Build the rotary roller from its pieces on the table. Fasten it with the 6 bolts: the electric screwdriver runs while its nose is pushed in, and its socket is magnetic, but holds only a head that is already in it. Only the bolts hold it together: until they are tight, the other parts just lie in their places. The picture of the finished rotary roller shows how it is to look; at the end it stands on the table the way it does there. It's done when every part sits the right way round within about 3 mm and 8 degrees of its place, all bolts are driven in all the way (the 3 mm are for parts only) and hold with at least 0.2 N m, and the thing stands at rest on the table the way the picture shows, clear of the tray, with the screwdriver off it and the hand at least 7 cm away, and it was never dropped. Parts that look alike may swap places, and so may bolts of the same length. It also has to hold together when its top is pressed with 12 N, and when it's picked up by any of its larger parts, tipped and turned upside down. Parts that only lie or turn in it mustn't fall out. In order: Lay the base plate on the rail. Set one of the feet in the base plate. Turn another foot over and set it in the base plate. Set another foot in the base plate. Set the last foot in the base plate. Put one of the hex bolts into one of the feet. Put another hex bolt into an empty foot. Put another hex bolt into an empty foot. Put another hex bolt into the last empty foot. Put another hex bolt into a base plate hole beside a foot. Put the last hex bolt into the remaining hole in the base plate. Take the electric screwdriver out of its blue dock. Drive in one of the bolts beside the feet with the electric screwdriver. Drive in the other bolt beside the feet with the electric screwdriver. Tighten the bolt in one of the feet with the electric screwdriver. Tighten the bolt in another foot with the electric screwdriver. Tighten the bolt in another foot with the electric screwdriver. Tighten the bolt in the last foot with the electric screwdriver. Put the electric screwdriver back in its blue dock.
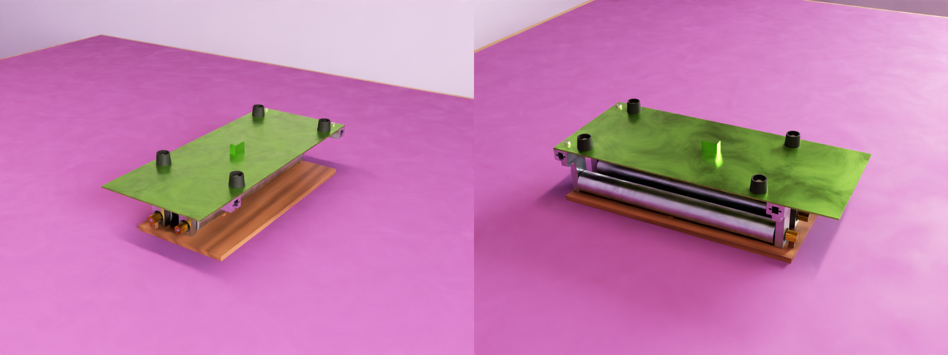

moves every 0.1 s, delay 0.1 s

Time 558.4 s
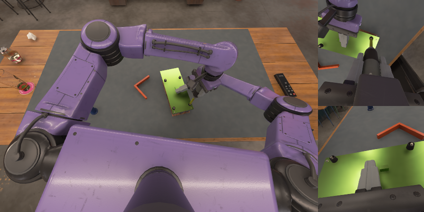C569 R526659335414547480478501597000e606594280 L544620314500600501537501407034e461558319

L469468492e470479505
L457472489
L450484487
L447498488e451495506
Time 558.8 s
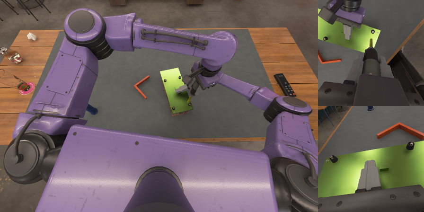C569 R525659335414547480478501597000e606594280 L537611313500600501537501407034e453553320

L455509489
L467515492
L480513495
L491509498
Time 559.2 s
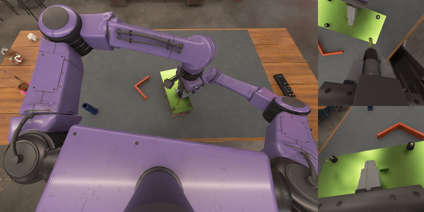C569 R526660335414548480478501597000e606595280 L523613309500600501537501407034e440553322

hold
hold
hold
hold
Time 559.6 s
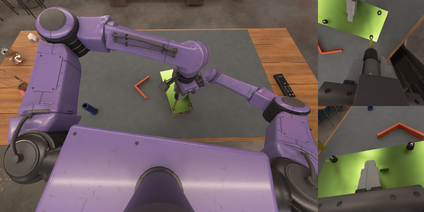C569 R526660335414547480478501597000e606595280 L520615309500600501537501407034e438554322

hold
hold
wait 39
L500501500
L500504499
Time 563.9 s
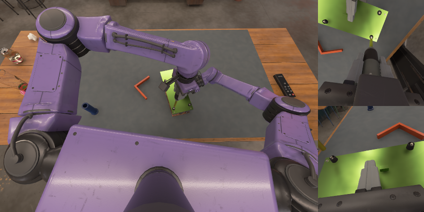C569 R526660335414547480478501597000e606595280 L520615309500600501537501407034e438554322

L500508499
L500511498
L499512499e500510502
L499512499
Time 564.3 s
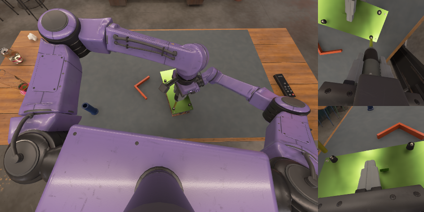C569 R526660335414547480478501597000e606595280 L520617308500600501537501407034e438554322

L499511500
L500509500
L500507500
L501505501
